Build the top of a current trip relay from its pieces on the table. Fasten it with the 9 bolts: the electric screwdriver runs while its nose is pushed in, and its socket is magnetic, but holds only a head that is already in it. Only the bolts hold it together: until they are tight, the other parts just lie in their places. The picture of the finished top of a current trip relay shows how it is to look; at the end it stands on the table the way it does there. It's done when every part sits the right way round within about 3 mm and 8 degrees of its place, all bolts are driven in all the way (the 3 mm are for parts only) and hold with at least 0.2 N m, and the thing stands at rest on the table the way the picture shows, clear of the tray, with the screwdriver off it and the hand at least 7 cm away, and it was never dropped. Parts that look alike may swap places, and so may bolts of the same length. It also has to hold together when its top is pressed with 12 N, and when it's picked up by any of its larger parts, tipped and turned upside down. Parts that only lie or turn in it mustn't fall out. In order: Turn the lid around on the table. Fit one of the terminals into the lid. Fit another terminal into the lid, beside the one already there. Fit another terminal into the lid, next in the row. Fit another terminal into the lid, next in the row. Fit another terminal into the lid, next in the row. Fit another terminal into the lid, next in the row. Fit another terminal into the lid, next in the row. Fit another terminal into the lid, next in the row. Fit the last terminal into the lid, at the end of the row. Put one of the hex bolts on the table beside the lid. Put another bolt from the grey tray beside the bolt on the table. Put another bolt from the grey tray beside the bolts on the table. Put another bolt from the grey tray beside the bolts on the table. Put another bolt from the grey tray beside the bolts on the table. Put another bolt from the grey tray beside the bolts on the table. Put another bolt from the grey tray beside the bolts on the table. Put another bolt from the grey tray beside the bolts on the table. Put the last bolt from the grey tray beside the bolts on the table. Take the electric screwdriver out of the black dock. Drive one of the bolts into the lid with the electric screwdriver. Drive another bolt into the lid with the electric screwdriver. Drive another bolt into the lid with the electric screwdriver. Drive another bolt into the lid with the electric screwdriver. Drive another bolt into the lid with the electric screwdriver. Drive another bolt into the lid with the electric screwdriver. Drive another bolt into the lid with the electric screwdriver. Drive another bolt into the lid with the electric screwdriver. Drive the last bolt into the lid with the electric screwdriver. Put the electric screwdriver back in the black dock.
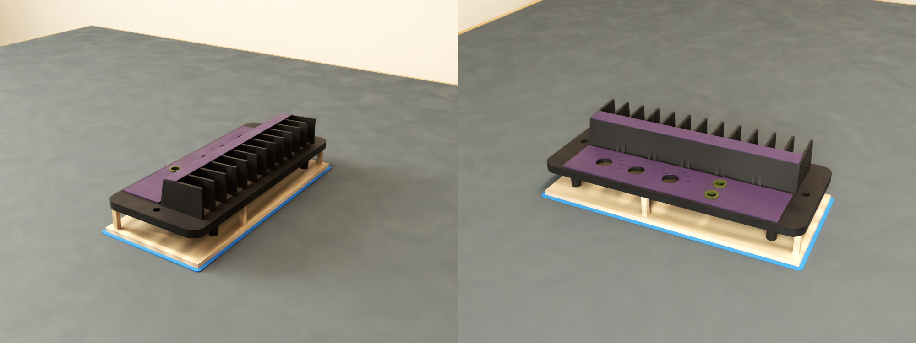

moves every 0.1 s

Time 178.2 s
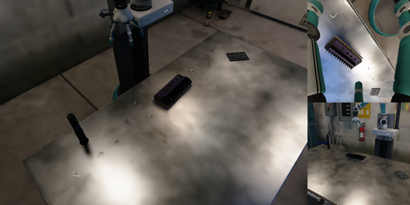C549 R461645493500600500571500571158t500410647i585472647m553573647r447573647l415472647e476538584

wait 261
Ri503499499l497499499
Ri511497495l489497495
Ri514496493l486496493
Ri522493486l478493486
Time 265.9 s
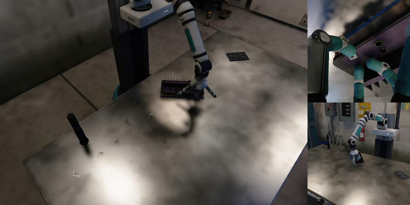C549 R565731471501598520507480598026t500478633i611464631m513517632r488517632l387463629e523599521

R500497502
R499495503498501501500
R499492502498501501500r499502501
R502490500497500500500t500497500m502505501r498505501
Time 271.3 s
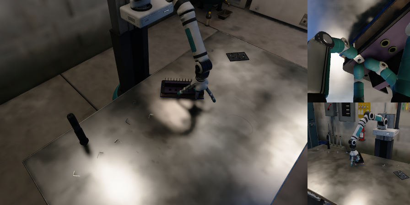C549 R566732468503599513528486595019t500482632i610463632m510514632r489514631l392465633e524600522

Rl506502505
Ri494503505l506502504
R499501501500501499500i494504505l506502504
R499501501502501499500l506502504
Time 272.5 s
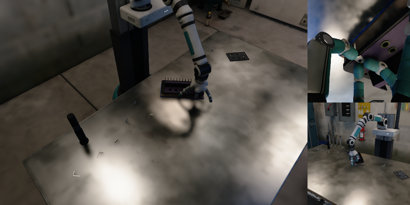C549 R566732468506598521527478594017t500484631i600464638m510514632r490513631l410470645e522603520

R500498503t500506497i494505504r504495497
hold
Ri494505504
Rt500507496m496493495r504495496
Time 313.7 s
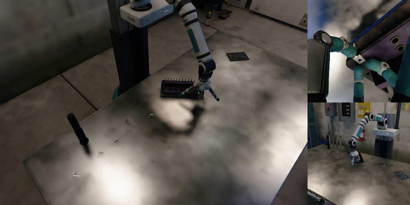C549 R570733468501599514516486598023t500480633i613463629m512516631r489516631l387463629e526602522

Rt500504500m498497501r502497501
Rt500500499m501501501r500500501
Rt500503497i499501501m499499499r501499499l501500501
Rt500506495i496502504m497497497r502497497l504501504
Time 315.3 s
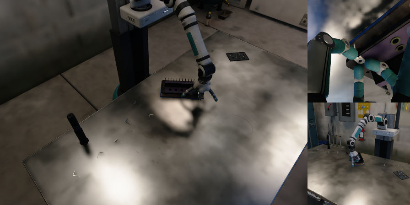C549 R570733468503598521516478596018t500484632i603466637m511515631r490514631l398467637e524606520

hold
R499499501r502499499
R499498501
hold
hold
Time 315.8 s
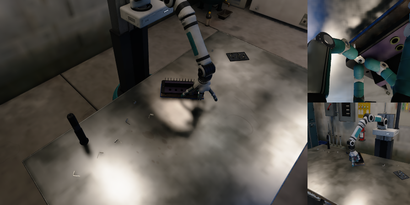C549 R570732468503598522516478596018t500484632i603467637m511514631r490514631l398467638e524606520

Rm498499499
hold
hold
hold
hold
hold
R499499500
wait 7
Rt500500501r503499498
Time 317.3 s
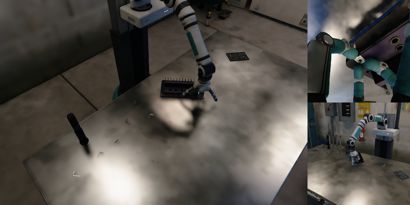C549 R570732468503598522516478596018t500484632i603467637m511514631r490514631l398467638e524606520

hold
hold
hold
Rt500500499
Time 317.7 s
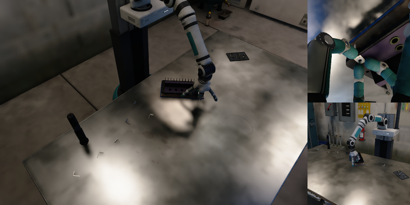C549 R570732468503598522516478596018t500484633i603467637m511514631r490514631l398467638e524606520

hold
hold
Rt500502499m499499500r501499500
hold
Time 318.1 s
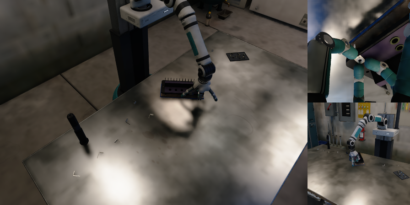C549 R570732468503598522516478596018t500484632i603467637m511514631r490514631l398467638e524606520

Rt500502499
Rm499499499r501499499
hold
hold
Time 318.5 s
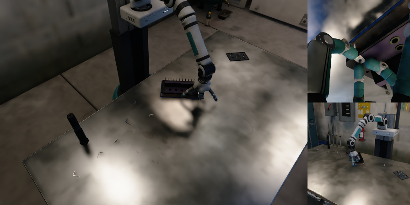C549 R570732468503598522516478596018t500484632i603467637m511514632r490514632l398467638e524606520

hold
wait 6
R499498500
R500496500
R500492499
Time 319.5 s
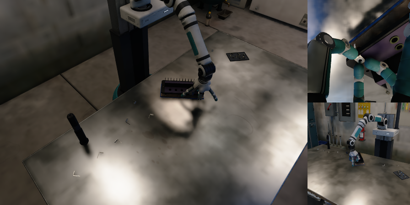C549 R570732468503598522516478596018t500484632i603467637m511514631r490514632l398467638e524606520

R500487499
R500480500
R500475502
R500472507495499501500
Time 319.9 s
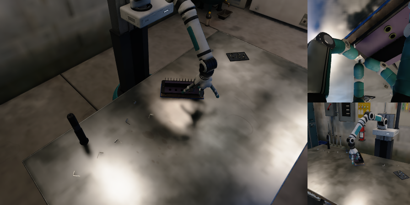C549 R570723468503598521516479597018t500484632i603467637m511514631r490514632l398467637e524600521

R500472513488498502500
R501475521484497502500
R501481527484497503500t500501499
R500488531484497503500
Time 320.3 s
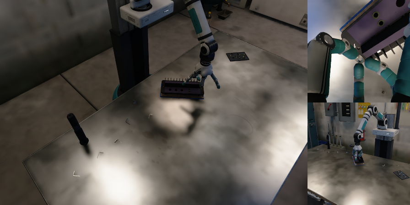C549 R570715475500600501513499599018t500484632i603467637m511514631r490514632l398467637e524581532

R500495533484498503500
R500501533485498502500
R502505531486497502500
R502509526488498502500
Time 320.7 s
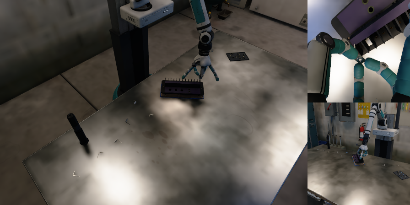C549 R571715489498597476508524597018t500484632i603467637m511514631r490514632l398467637e528572544

R502513521490499501500
R501516513494499501500
R500515506497499500500
R499511500
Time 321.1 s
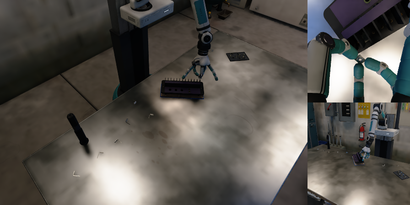C549 R571721493497595469507531595018t500484632i603467637m511514631r490514632l398467637e532574547

R498507498r501499498
R499503498
R499501499
hold
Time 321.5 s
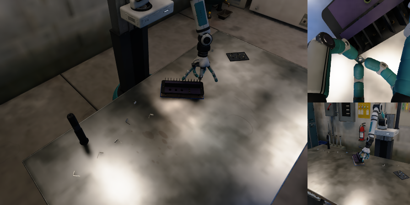C549 R571723493497595469507531595018t500484632i603467637m511514631r490514631l398467637e533576546

hold
hold
Rr501499499
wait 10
Rr501499500
hold
hold
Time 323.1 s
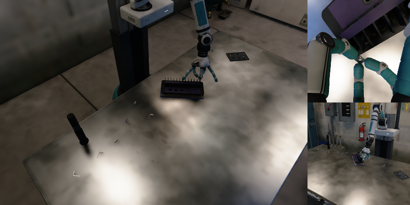C549 R571723493497595469507531595018t500484632i603467637m511514631r490514631l398467637e533576546

hold
hold
Rr502499499
hold
hold
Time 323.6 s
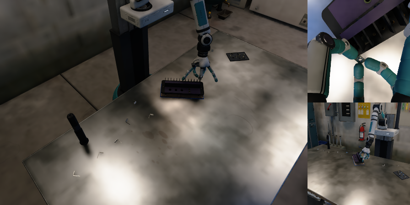C549 R571723493497595469507531595018t500484632i603467637m511514631r490514631l398467637e533576546

Rm498499499
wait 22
Rt500501500
R498499500
R498499497500501500500
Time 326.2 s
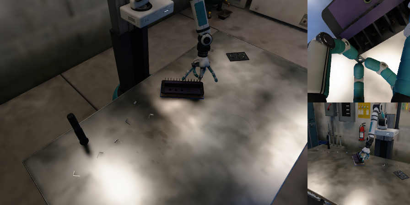C549 R571723493497595469507531595018t500484632i603467637m511514631r490514631l398467637e533576546

R497500496
R498502497t500501499
R498504498
R499504499
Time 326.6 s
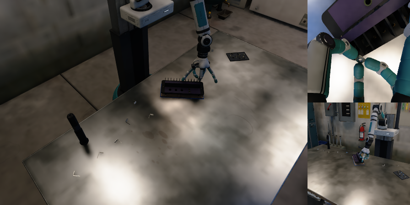C549 R571724491497595469507531595018t500484632i603467637m511514631r490514631l398467637e533577545

R499504499
R499503498
R498503498
R498502500
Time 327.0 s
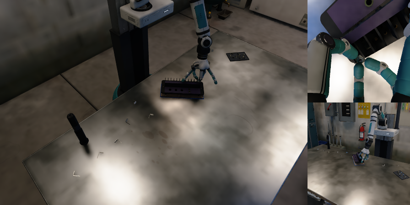C549 R571726491497595469507531595018t500484632i603467637m511514631r490514631l398467637e534578544

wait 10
Ri499501501
Rl501500501
R498501501i498501501l502500501
R498502501500501499500l503501502
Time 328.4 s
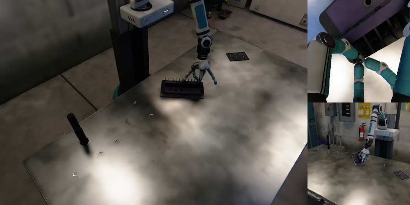C549 R571726491496595469507532595018t500484632i603466637m511514631r490514631l398467638e534579544

R498503501500504499500i498502502
R498503501500506499500i496503503l502501502
R498502501501506499500i495504504
R498502501501505499500i497505503l502501501
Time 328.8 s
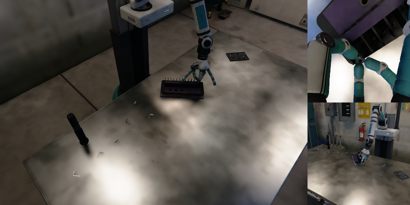C549 R570727491494595468512532594018t500484632i603462637m511514632r490514632l401468640e535579544

Ri496506504
R498502501500500498500
R499501500500496498500l501500500
R499501500500493498500l501500501
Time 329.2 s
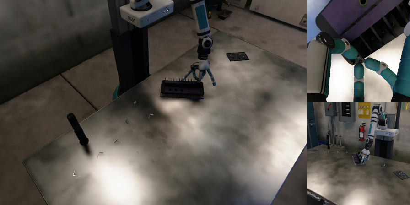C549 R570727491494595469512532594018t500484632i604465636m511514632r490514632l403469641e535580544

R499501499501492498500i495503504
R499501498501492498500
R500501497500492498500i494500504r502499498
R500501497500493497500i494499504
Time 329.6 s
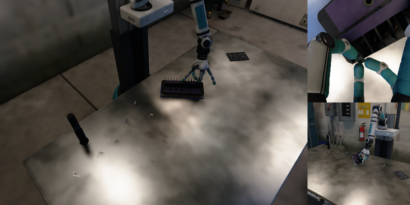C549 R571727491496595468502532595018t500484632i605467636m511514632r490514632l403469641e535579544

R499501499501496497500
R499500499501500498500
R499501500500504498500i495501503
R499501500500506498500i496501503
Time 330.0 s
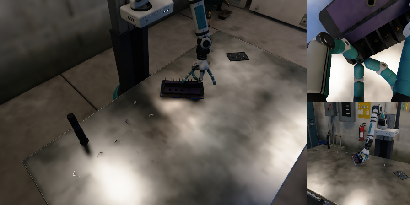C549 R571727491497595468502532595018t500484632i605465636m511514631r490514631l404469642e534579543

R499501501501506498500
R499501501501504498500i495505504
Ri496505503
Ri497505503
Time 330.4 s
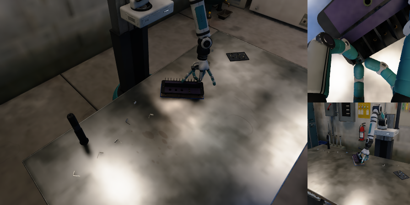C549 R571728491496595469507532595018t500484632i604462636m511514631r490514631l404469642e535579543

Ri495506505
Ri495506504
hold
Ri496505504m498499498
Ri495506504
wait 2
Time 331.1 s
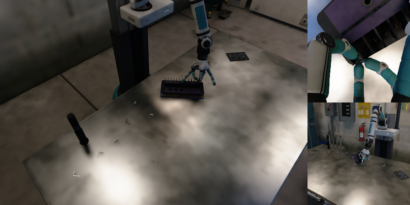C549 R571728491496595469507532595018t500484632i604462635m511514631r490514631l404469642e535580543

hold
Ri496505504
hold
hold
Ri495505504
hold
hold
hold
Ri496505504
hold
hold
Ri495505504
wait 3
Ri496505504
hold
hold
Ri495505504
Rm497499498
hold
hold
Ri496505504
hold
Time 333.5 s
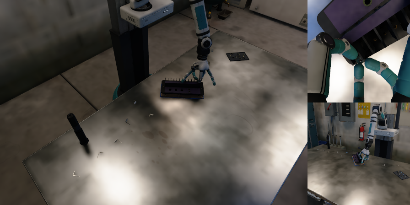C549 R571728491496595469507532595018t500484632i604462635m511514631r490514631l404469642e535579543

hold
Ri495505504
Rt500500501
hold
hold
Ri496505504
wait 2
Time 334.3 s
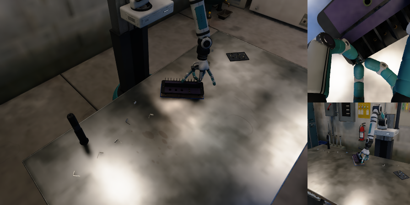C549 R571728491496595469507532595018t500484632i604462635m511514631r490514631l404469642e535579543

Ri495505504
hold
hold
hold
Ri496505504
hold
hold
Ri495505504
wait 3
Ri496505504
hold
hold
R499501501500503498500i495505504
R498502502500506498500
R498502502501508499500
R497502503501509499500t500500499
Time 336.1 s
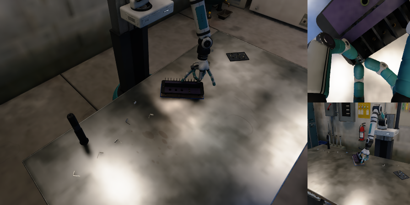C549 R571728491494595468513532594018t500484632i603461635m511514631r490514631l404469642e535580544

Rr501499499
Rt500501499
R498501500501497498500i496505504r501499500
R498501499501493498500m499499499
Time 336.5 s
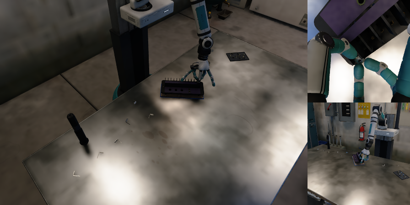C549 R570728491493595469516532593018t500483632i604463635m510514631r490514631l404469642e535580544

R498501499500490498500i496504504
R499501498500489499500i494502504
R500501497500489499500m499498498
R500501497501490498500t500502500r501498499
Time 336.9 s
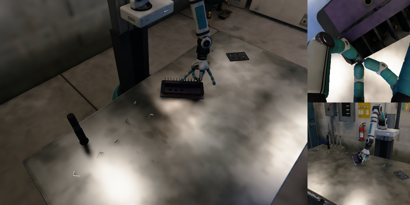C549 R570728491496595468502532595018t500483632i607467634m510514631r490514631l404469642e535580543

R500501498501493497500i493500504
R500501498
R500501499501503498500
R499501500501507498500i496501503
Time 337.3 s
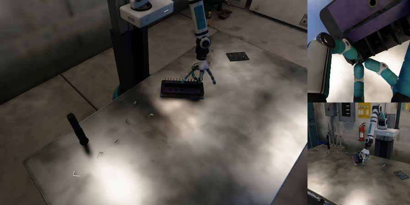C549 R571728491498595468499532595018t500484632i605465635m510515631r490514632l404469642e534579543

R499502500501508498500
R498502501501507499500m498496499
Rm498497499
Rm498496498r502498498
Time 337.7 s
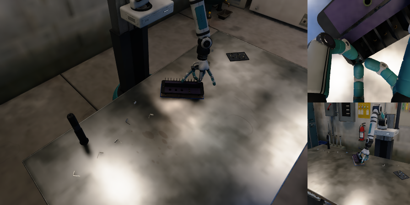C549 R571728491496595469507532595017t500484632i604463635m510515631r490513632l404469642e535580543

R498502501500501498500
hold
hold
R498501500m498497498
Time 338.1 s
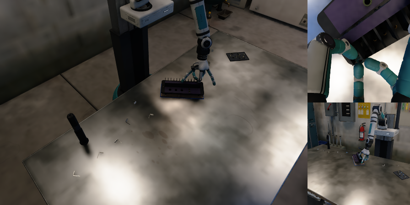C549 R571728491496595468507532594017t500484632i604463635m510514631r490513632l404469642e535580544

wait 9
Rr502499498
hold
hold
Rm499497498
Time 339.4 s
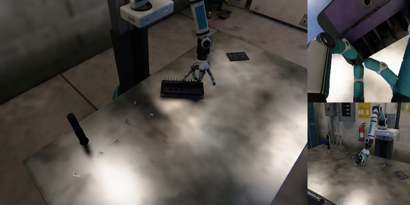C549 R570728491496595468507532594017t500484632i604463635m511514631r490513631l404469642e535579544

hold
Ri497504503
Rr502499499
hold
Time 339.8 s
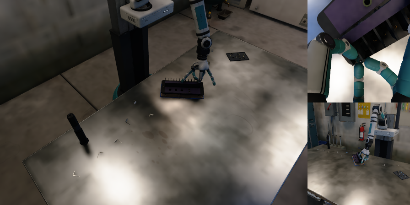C549 R570728491496595468507532594017t500484632i604463635m511514631r491513631l404469642e535579544

hold
hold
Rt500502499m498497498
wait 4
Rt500503498m498498499r501499499
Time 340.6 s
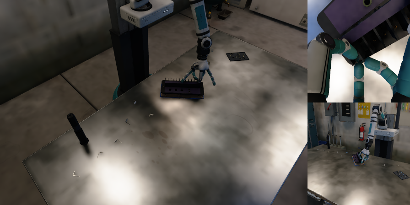C549 R570728491496595468507532594017t500484632i604463635m511514631r491513631l404469642e535579544

Rt500504498i496505504r501498499l502501501
Ri495505504l504501502
hold
Ri495505504m498497498l505501502
R499502501501501498500i495505504l504501502
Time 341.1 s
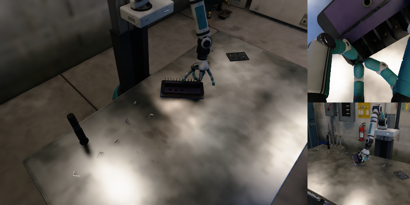C549 R570728491496595468507532594017t500485632i603463635m511514632r491513632l407470643e535579543

hold
Rl502501501
hold
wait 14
R499501500501500498500
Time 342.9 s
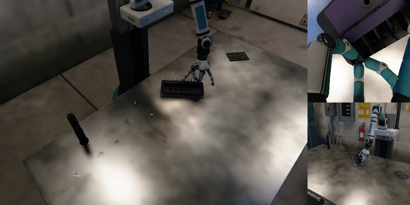C549 R570728491495595468507532594017t500485632i603463635m511514632r491513632l411471645e535580543

hold
R499502500
R499502501500502498500
R499503501500504498500
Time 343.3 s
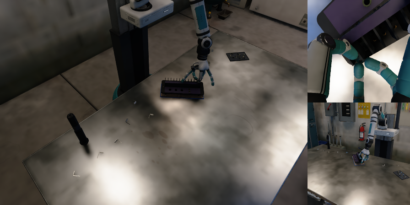C549 R570728491495595468508532594017t500485632i603463635m511514632r491513632l411471645e535580543

R499503501501507498500
R498502502501509498500
R498503503501508498500
hold
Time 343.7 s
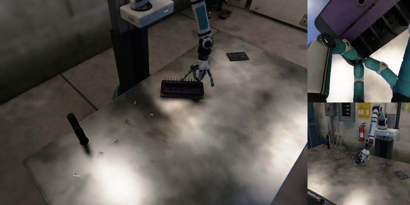C549 R571728491492595469517532593017t500485632i604463635m511514632r491513632l411471645e536580544

R498502502501500498500
R498501501501495498500
R499501500501491498500
R500502500500489498500
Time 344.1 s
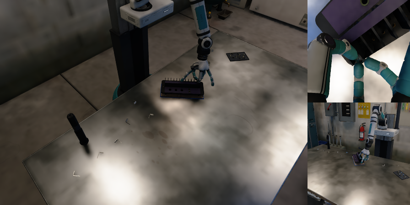C549 R570728491495595469511532594017t500485632i606467635m511515632r490513632l411471645e535580543

R500502499500489498500i493501504m498497498
R501502498501489498500i493499504
R501501497501490498500
Ri494500504
